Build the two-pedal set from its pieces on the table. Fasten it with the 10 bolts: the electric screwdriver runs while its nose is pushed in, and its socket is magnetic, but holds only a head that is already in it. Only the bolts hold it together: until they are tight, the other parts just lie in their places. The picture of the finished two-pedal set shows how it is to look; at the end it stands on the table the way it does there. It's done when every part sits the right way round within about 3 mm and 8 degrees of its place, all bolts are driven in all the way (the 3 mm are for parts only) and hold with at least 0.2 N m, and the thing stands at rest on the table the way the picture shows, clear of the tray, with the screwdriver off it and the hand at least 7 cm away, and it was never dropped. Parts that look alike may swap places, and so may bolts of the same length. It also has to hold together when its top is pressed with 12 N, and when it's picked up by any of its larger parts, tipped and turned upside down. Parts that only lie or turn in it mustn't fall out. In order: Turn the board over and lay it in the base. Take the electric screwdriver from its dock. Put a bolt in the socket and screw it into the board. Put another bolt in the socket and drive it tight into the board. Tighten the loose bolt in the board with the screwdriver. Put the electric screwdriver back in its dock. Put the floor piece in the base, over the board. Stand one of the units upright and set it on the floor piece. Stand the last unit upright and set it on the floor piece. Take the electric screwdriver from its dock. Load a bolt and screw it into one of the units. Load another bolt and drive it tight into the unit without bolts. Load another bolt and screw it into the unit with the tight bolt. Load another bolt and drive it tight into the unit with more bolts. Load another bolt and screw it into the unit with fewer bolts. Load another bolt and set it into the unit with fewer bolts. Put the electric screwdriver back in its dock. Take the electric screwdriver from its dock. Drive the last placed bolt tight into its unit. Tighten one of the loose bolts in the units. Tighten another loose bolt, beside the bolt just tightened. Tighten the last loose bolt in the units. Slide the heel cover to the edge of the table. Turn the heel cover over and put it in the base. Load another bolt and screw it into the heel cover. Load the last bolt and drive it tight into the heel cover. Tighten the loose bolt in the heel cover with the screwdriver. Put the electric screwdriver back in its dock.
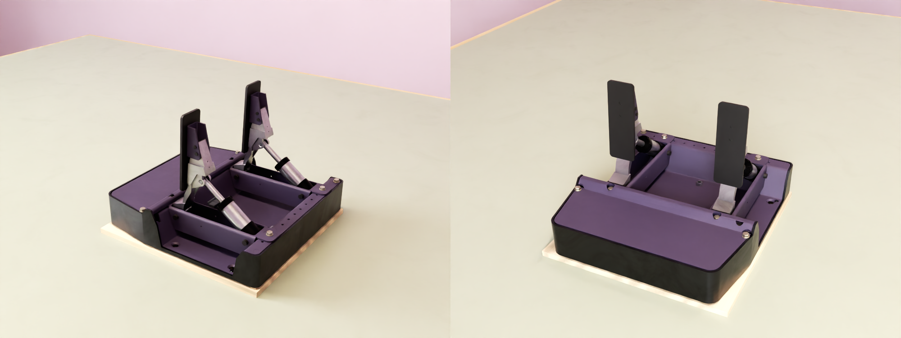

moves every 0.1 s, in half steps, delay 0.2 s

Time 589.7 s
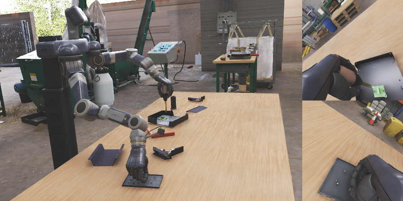C514 R487646510518598496473501404000t518541606i519554607m507544566r490542558l478541553e419589582 L517605707500600501404500527027t516476624i524434626m506433625r490457556l478458551e461542787

R497486501
Li498511497
hold
hold
Lm500507497
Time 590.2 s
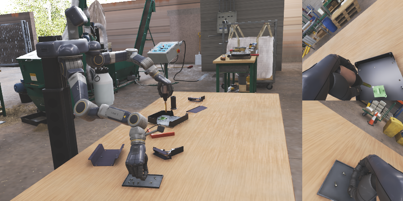C514 R487644509518598496473501404000t518541606i519554607m507544567r490542560l478540554e418589582 L517605707500600501404500527027t516476624i524434626m506433625r490457556l478458551e461542787

Rm500500501
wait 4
Lt501479494
R497496501 L498496499
R497486501 L498494495
R498476506497498501500 L495488490
R501468528488490504500 L496482482e512488483
R503468554478480507500e462538519 L496480475
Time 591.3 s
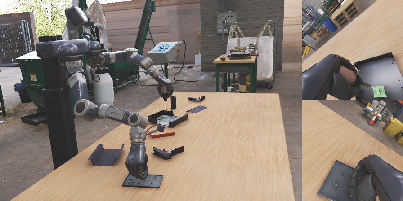C514 R487643509518598496473501404000t518541606i519554607m507544568r490542560l478540554e418589582 L517605706500600501404500527027t515476624i524434626m506433625r490457556l478458551e461542787

R509472579469470510500 L495482473e517488476
R511482597464462513500e449564537 L492482474
R515478603459460513500 L496476475e514486477
R511486603459460515500 L493482477
R512482601457460515500 L496474473
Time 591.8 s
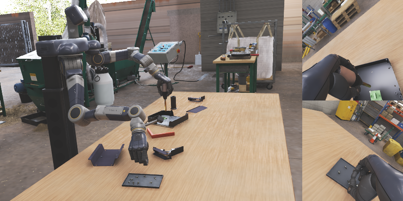C514 R489635527513596474499474403000t518541606i519554607m507544568r490542560l478540554e405602590 L516600699500600501404500527027t515476624i524434626m506433625r490457556l478458551e466540781

R511486603459460513500e458530543 L495476471
R512486601459460513500 L494476468
R512488601459460515500 L495478466
R512488601459460515500e463516534 L495478471
R510486601459460513500 L495476473
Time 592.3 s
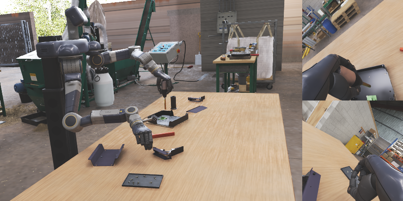C514 R493630554517581444537442427000t518540606i519553607m507544568r490542560l478540554e393610603 L516594691500600501404500527027t515476624i524434626m506433625r490457556l478458551e470537774

R508486598459460513500e466500505 L495476473e511484474
R508486598459460513500 L495476473
R509486596459460515500 L495478473
R510488594459460515500 L493478470
R509486596459460513500 L495478471
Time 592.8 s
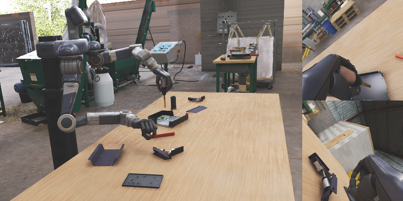C514 R496626578531561427562429468000t518541606i519553607m507544568r490542560l478540554e386611604 L515589684500600501404500527027t515476624i524434626m506433625r490457556l478458551e472534768

R507486597459460513500 L495478471
R507484596459460515500 L495478471
R507482596459460515500 L495478473e506486470
R508484594459460513500 L495478473
R510484594459460513500 L495478471
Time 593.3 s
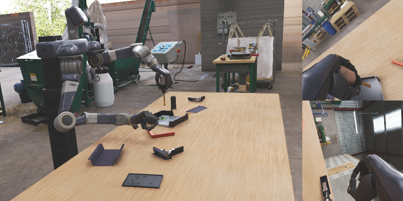C514 R499621604554536424574436521000t518541606i519553607m507544568r490542560l478540554e387605593 L514584676500600501404500527027t515476624i524434626m506433625r490457556l478458551e474532761

R510484594459460513500e528482480 L498476470
R508484594459460513500 L496476469
R507484591459460513500 L493478472
R507484591459460513500 L492480474
R508482592459460513500 L493480477
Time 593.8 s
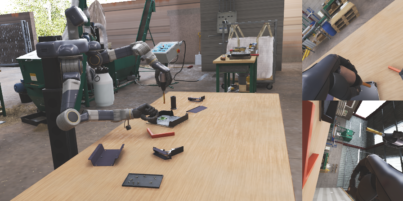C514 R503616631576517438563463568000t518541606i519553607m507544568r490542560l478540554e395600587 L514579667500600501404500527027t515476624i524434626m506433625r490457556l478458551e476529753

R510480586461462514500 L493480477
R515474560473474510500 L494478475
R521472532488486504500 L494478475e500486470
R519476513496494501500 L495482479t502479494
R514482503 L497486484
